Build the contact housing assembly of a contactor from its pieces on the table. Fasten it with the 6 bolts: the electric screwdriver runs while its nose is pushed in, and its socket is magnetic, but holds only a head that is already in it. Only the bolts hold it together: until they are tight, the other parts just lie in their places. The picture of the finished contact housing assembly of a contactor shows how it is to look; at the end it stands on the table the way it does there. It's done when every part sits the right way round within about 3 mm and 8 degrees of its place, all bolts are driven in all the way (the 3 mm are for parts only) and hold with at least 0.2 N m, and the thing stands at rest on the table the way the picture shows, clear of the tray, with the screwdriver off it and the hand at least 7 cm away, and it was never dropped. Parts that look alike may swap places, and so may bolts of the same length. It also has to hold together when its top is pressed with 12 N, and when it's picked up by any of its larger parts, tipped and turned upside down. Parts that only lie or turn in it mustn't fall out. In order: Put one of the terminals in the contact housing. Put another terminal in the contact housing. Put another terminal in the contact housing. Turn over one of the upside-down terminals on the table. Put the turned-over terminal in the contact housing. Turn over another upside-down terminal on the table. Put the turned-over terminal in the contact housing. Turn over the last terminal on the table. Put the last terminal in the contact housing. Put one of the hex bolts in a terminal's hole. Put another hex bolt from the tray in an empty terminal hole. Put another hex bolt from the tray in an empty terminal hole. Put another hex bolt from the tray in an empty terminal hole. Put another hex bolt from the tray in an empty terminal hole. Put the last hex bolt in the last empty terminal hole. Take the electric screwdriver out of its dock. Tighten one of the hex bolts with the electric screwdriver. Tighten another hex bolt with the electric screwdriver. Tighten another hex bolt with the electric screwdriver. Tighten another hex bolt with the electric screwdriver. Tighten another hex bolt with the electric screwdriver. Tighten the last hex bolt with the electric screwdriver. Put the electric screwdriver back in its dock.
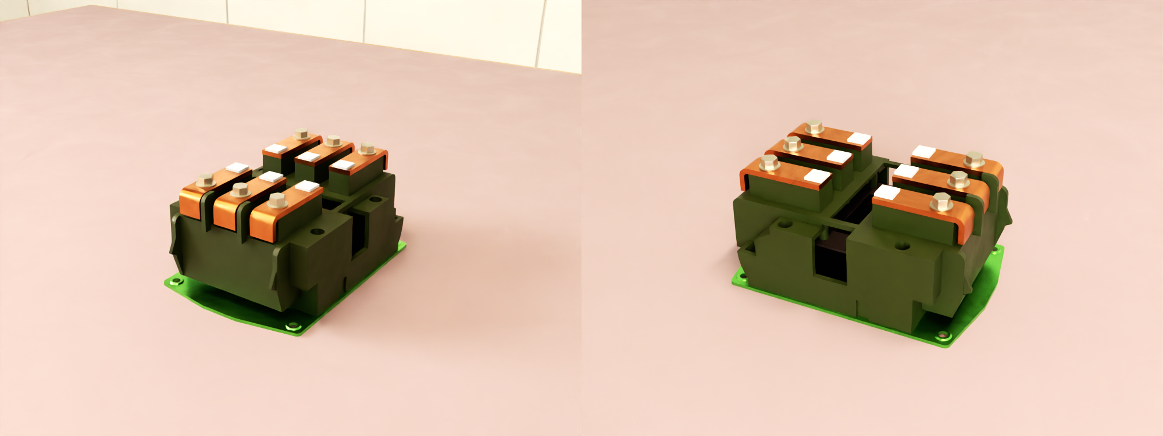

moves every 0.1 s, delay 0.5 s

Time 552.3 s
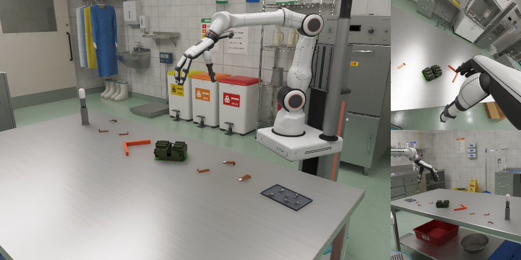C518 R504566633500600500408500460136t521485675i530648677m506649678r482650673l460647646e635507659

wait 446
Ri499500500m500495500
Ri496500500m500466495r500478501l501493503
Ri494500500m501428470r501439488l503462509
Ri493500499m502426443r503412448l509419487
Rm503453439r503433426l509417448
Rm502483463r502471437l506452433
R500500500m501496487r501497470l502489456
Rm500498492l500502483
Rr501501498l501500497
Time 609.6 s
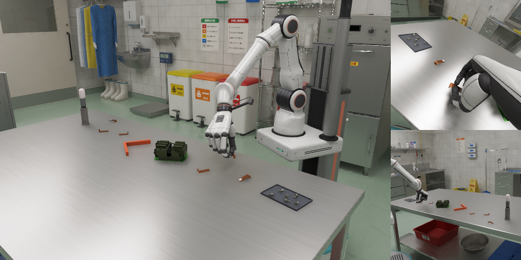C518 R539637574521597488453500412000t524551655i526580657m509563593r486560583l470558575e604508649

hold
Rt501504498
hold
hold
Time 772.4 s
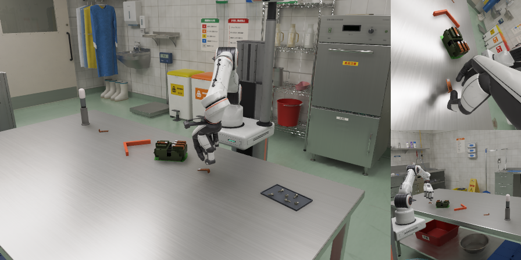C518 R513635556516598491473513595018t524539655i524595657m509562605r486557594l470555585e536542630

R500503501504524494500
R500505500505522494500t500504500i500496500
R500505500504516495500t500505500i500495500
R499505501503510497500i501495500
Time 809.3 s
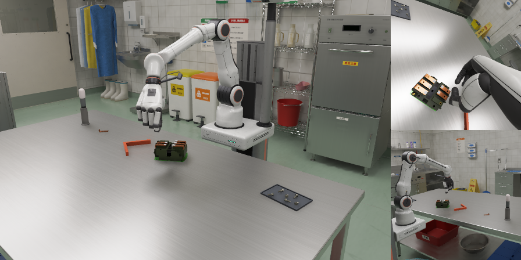C518 R462612590502599511495511401002t525549655i525584656m508561605r486557594l470555585e530513682

B502487500
B502480500
B503473500
R500499501 B503467500
B504462500
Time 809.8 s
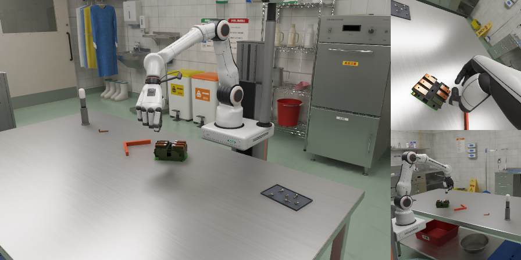C518 R461612590502599511495511401002t525549655i525584656m508561605r486557594l470555585e529513682

B505457500
B506451500
B506446500
B506442500
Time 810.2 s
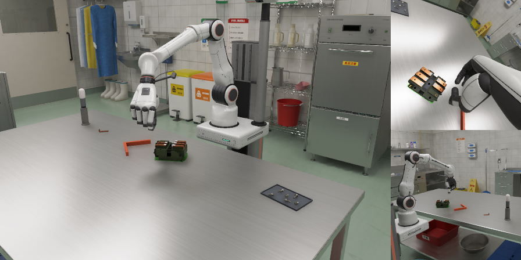C518 R454612595502599511495511401002t525549655i525584656m508561605r486557594l470555585e523513686

B507438500
B507434500
B507432500
B508430500
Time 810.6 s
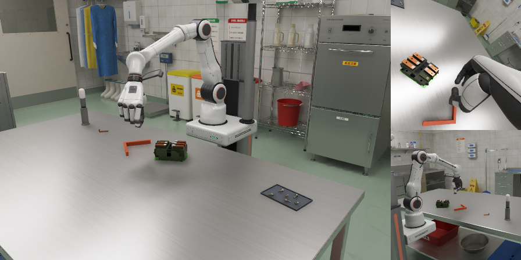C518 R435612608502599511495511401002t525549655i525584656m508561605r486557594l470555585e502513700

B508429500
B508427500
B508426500
B508427499
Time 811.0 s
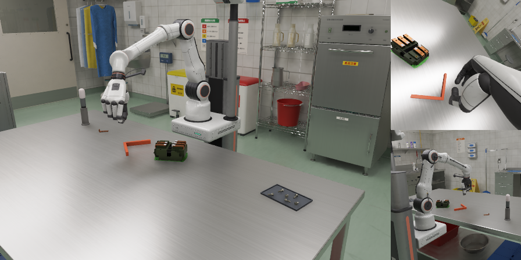C518 R415612621502599511495511401002t525549655i525584656m508561605r486557594l470555585e485513712

B508428500
B508430500
B508432500
B507434500
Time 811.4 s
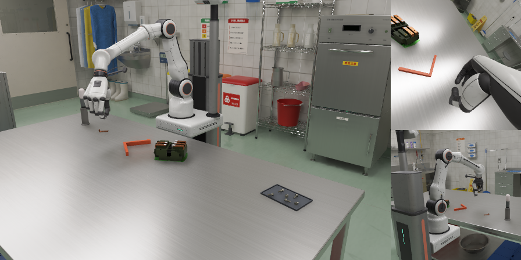C518 R389612639502599511495511401002t525549655i525584656m508561605r486557594l470555585e460513729

B507439500
B506441500
B506447500
B505450500
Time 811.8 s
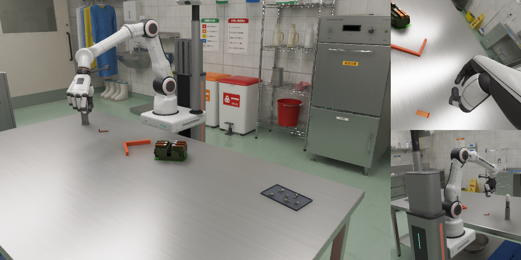C518 R359612658503599511495511401002t525549655i525584656m508561605r486557594l470555585e427513751

B505457500
B504462500
B504468500
B503474500
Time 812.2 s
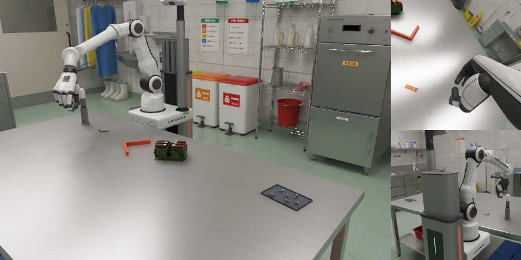C518 R338612673503599511495511401002t525549655i525584656m508561605r486557594l470555585e406513765

B502480500
B501487500
B501493500
hold
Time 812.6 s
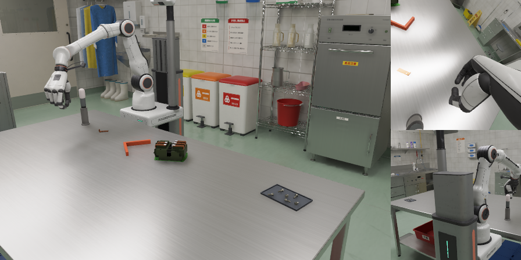C518 R324612683503599511495511401002t525549655i525584656m508561605r486557594l470555585e392513775

hold
hold
hold
hold
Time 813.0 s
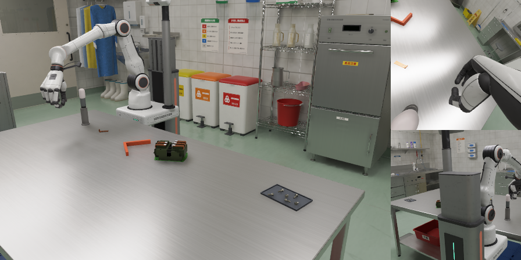C518 R318612686503599511495511401002t525549655i525584656m508561605r486557594l470555585e386513778

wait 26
R501498501
R502496501500501499500
R504495500502504496500
R506496499503507492500t500498500i500502500
R509498498506511488500t500497500i500503500
R512499497509514484500
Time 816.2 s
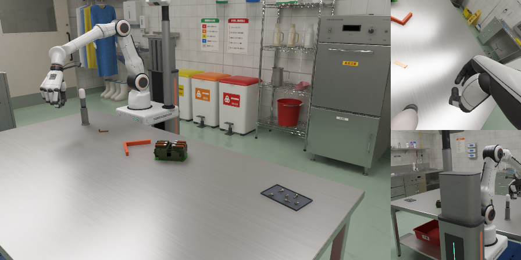C518 R319612686503599511495511401002t525549655i525584656m508561605r486557594l470555585e386513778

R514501497511516483500
R513503497512517484500
R514504497513518484500
R514505497514518485500
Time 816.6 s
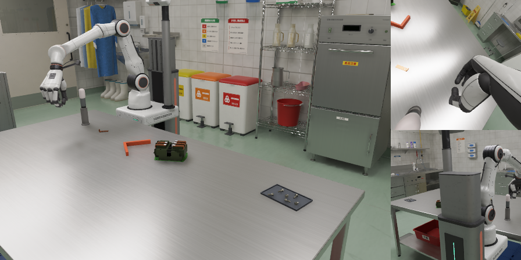C518 R321611686512598513488515402003t525549655i525585656m508561605r486557594l470555585e385513776

R514505497515518487500
R513505498516517488500
R513505499517517489500
R513506499517518490500
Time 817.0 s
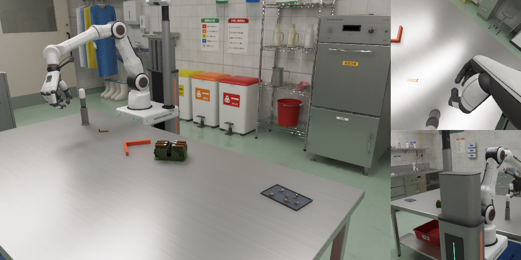C518 R327611685536590522473533410006t525547655i525587656m508562605r486557594l470555585e380516771

R514507499518518491500
R514507499518517492500
R514507499519518493500
R514507500519518495500
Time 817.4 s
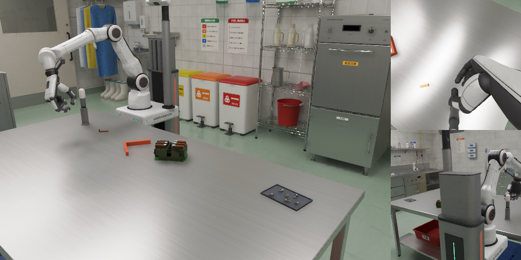C518 R335613684563573527458561433006t525547655i525587656m508562605r486557594l470555585e374521763

R514507500520517496500
R514506500520517496500
R515506500520517497500
R514506500520516499500
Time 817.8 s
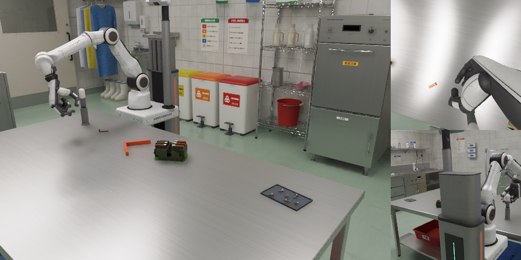C518 R341615683577558525453579461006t525547655i525587656m508562605r486557594l470555585e372524758

R515506500521516500500
R515507500521516501500
R515507500521516502500
R515507500521515502500
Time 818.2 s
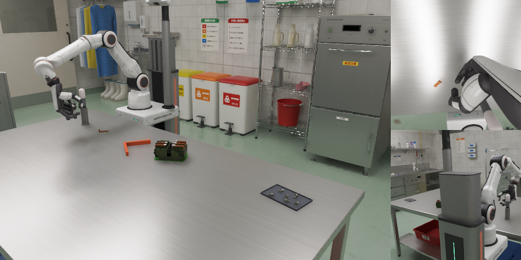C518 R349618682588545516454588505006t525547655i525587656m508562605r486557594l470555585e370529752

R515508500521515503500
R515508500520514505500
R516507500521514506500
R516508500521514506500
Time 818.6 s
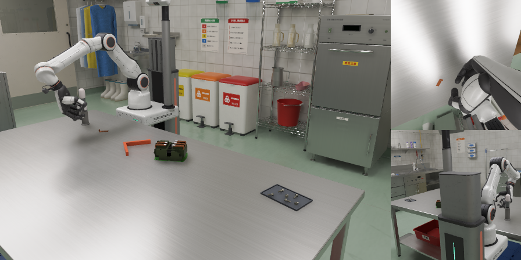C518 R355621681590544506458580543006t525547655i525587656m508562605r486557594l470555585e370532746

R516509499521513507500
R516510499521513508500
R517512499521513509500
R516514499520512509500
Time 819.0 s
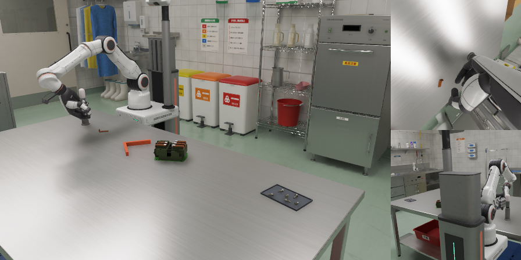C518 R361624681588548499467561571006t525547655i525587656m508562605r486557594l470555585e371535743

R513515498517510508500
R510515499513507506500
R505512500508504503500
R502509501504501500500
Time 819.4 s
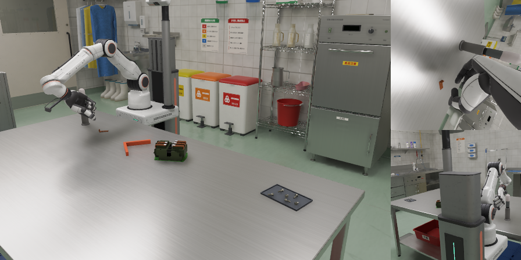C518 R368629680579561498481527594006t525547655i525587656m508562605r486557594l470555585e373541735

R500504501
R500501501
hold
hold
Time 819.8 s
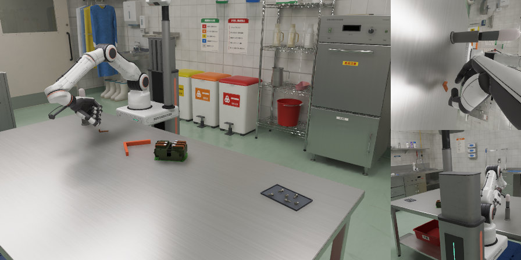C518 R372636679571570504492502600006t525547655i525587656m508562605r486557594l470555585e374547729

hold
hold
hold
hold
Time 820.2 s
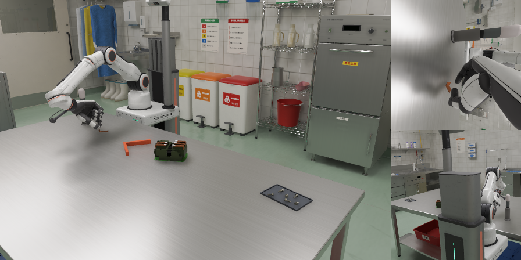C518 R373638679572569505493500600006t525547655i525587656m508562605r486557594l470555585e373548729

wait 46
R498502501500501501500
R495505501
R493508502
R494509502
R497507502
R499505501
R500503501
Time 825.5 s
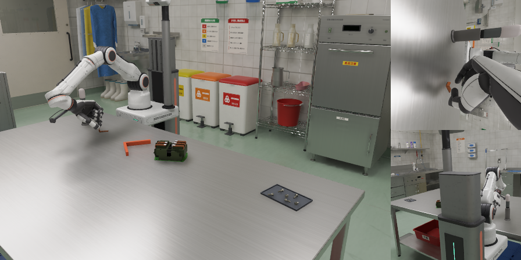C518 R372639679572570505493500600006t525547655i525587656m508562605r486557594l470555585e373548729

hold
hold
hold
hold
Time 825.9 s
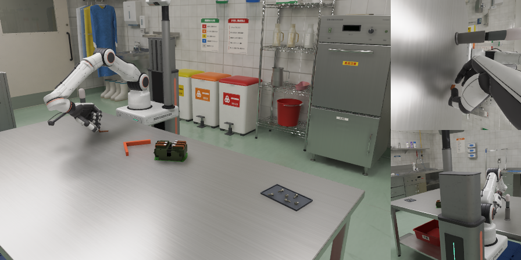C518 R370643679571570505494500600006t525547655i525587656m508562605r486557594l470555585e372551728

hold
hold
hold
Rt500504500i500497500
Rt500507500i500495500
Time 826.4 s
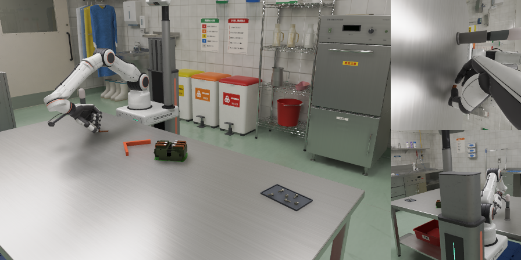C518 R370644679571570504494500600006t525547655i525587656m508562605r486557594l470555585e372551728

hold
Ri501495500
Rt500502500i501495500
Rt500500499i500498499r500500499
Rt501504497i501495497m500500497r500501497l500501497
Rt501508495i501492495m501500495r500500496l501500496
R500499501500500501500i501492495r500500496l501500496
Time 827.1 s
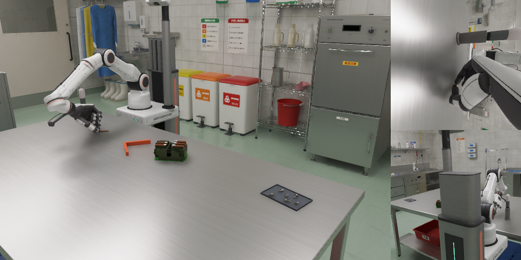C518 R370643679571570504494500600000t525553655i526583657m508561605r486557594l470555585e372551728

R500495501500500503500t501510495i502490495m500500495r500500496l501501496
R500490501500501507500i502490495m500500496r500500496l500501496
R501487502500503514500m500500496r500501496
R501486503500504519500m500500496r500501496l500500497
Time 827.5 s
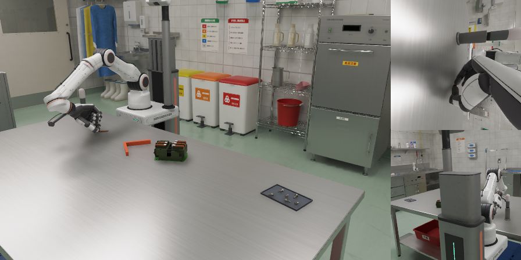C518 R370644679571570504494500600000t525552655i526582657m509561602r486557591l470556582e372551728

R500486503500505521500m500500496r500501496l500501497
R500487503501506522500m500500496r500501496l500501497
R501489503502506523500m500501496r499501496l500501497
R502491503502505523500r499501497
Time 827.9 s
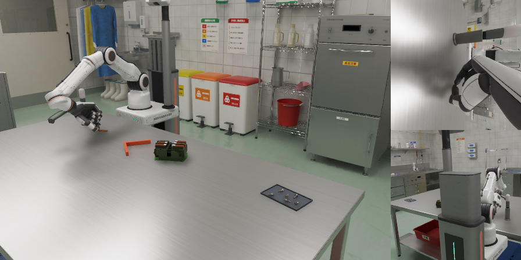C518 R370641679563578503496499600000t525552655i526582657m509561597r486557586l471557578e375545730

R502491503502505523500m500502498r499502498l499501498
R501492502502505522500m500502498l499501499
R502494502503505522500r500502499
R502496502504505522500
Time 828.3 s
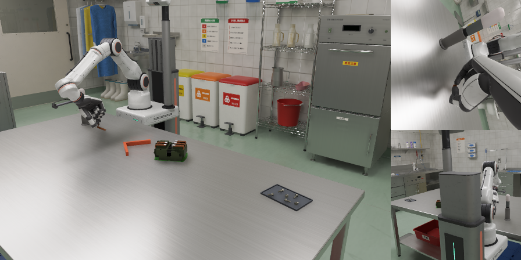C518 R368637680534594500505499600000t525552655i526582657m509562592r486559582l470558574e383535736

R503496503504506523500
R503497502504506523500
R503498502505506522500
R503499502505506522500
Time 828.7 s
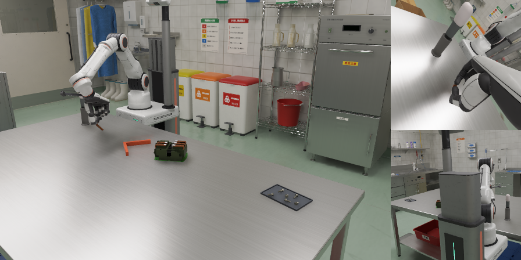C518 R367634681501600501513499599000t525552655i526582657m509564589r485560580l469559572e391531739

R503500502505506522500
R504502502506507521500
R505503501506507520500
R506504500506507518500
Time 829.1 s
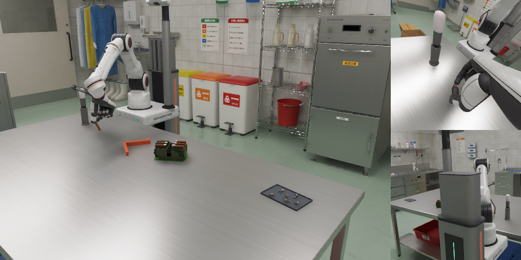C518 R367633681471596507521499598000t525552655i526582657m509564589r486561579l468559572e396531737

R507505500504505514500
R507505499503503508500
R505503500501501504500
R501500501500500501500
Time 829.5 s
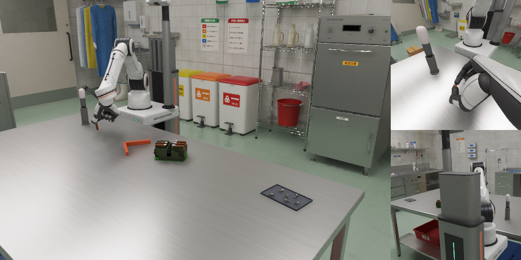C518 R367633682444581519531499595000t525552655i526582657m509564589r486561579l468559572e401537731

R500499502t501510496
hold
Rt501509496i502491495
R501500501t500506497i501493496
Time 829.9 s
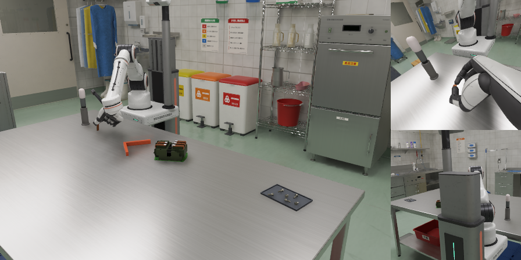C518 R369634682432568527537500593000t525552655i526582657m509564589r486561579l468559572e405546723

R503500500t500505498i501494497
R506501499t500504498i501495497
R507501498i501496498
R507502498t500503498m500499501r500500501l501500501
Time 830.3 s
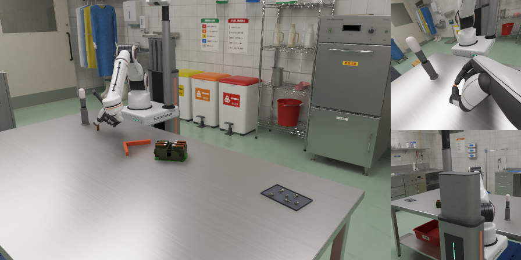C518 R369634682432568527537500593000t525552655i526582657m509564589r486561579l468559572e405545723

R508502498m500499502l501500502
R508502498m500499503r500499502l501499502
R508503498t500503499i500497499m500499504r500499502l501499502
R506503498t500502499r500499503l501499502
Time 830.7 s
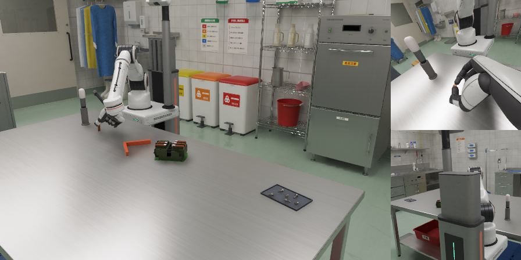C518 R372635681432568528537500593000t525552655i526582657m509564589r486561579l468559572e406546723

R505501499m500500503l501499502
R503500500m500500502r500499502l501499502
Ri500498499
Rt500501500i500499500m500499500l500501500
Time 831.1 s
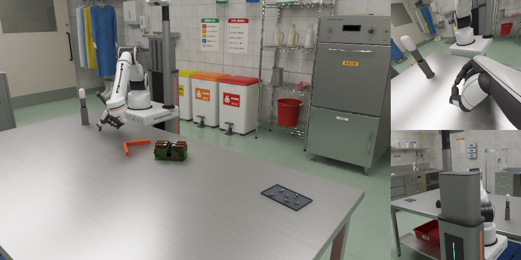C518 R375637680432568527537500593000t525552655i526581657m509563592r486560582l469558574e407548721

Rt500499500i500501500m500500499r500501499l500501499
hold
Rt500498500i500502500
Rt500496500i499504500m500500501r500500501l500499501
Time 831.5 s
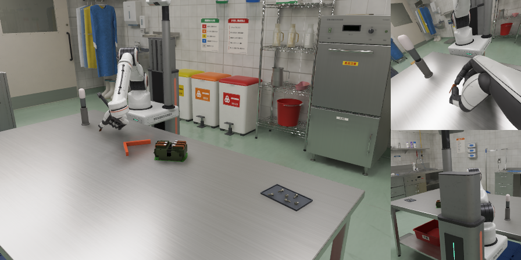C518 R377637679432568527537500593000t525552655i526581657m509562595r486559584l470557576e408549721

Rt500491500i499509500m500498505r500499503l500499502
Rt500489501i499511500m500499507r499501505l500500504
Rt500491500m500500507r499501505l500500505
Rm500501506r500500503
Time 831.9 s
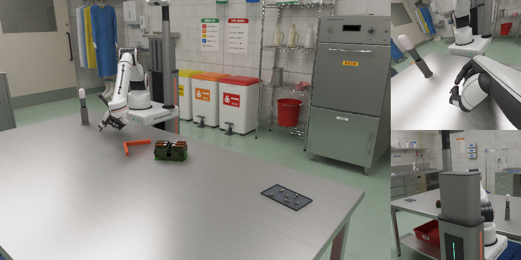C518 R376637679432568527537500593000t524551655i526582657m509562594r486560584l470558575e408549721

Rt500499499m500501505r500500502
Rr500499502l500500502
hold
Rr500499502l500499502
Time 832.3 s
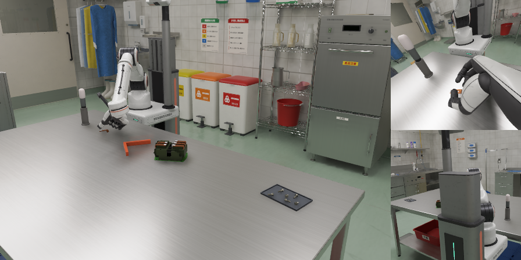C518 R376637679432568527537500593014t524541655i525592657m509561599r486560587l469557579e408549721

hold
Rr500499501l501499501
Rr500499501l501499501
Rr500499501
Rr500499501
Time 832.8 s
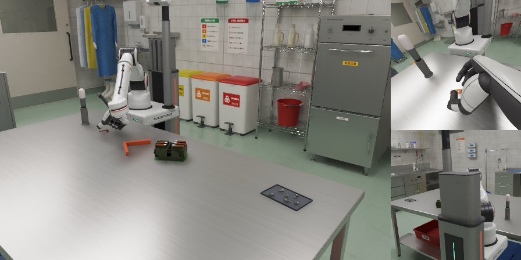C518 R376637679432568527537500593018t524539654i524594657m509562605r485559592l469556583e408549721

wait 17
R500497501
R500494501
R500492501499500498500
R499491502498500495500
R499492502495499487500
R499494502492498479500
R498495502490499476500
R497497502490499475500
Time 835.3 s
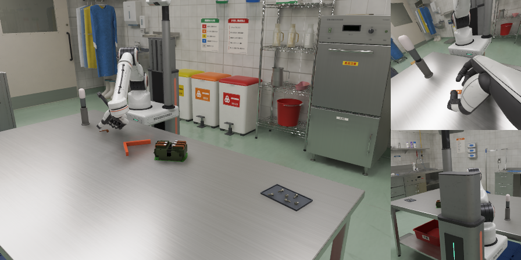C518 R377636679432568527537500593018t524539654i524594657m509562605r486557593l470555585e408548722

R498499502490499474500
R498500502490499475500
R497501502490498475500
R497502503491498475500
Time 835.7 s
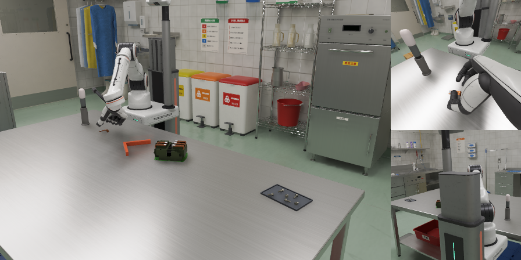C518 R377634679445581521536499593018t524539654i524594657m509562605r486557593l470555585e405541726

R496504503491499475500
R497507502492499477500t500503500i500497499
R498508501494499484500t500505500i500494499
R499506502497499492500
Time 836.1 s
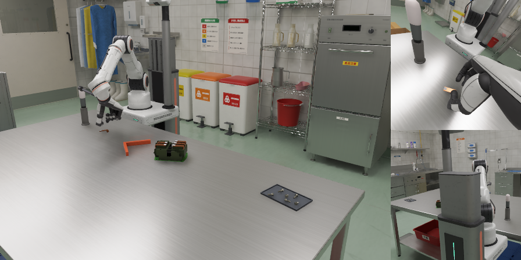C518 R378635679479597508534500594018t524539654i524594657m509562605r486557593l470555585e397533735

R500503502499499497500i501495500
hold
Rt500501500i500498500
Rt500502500
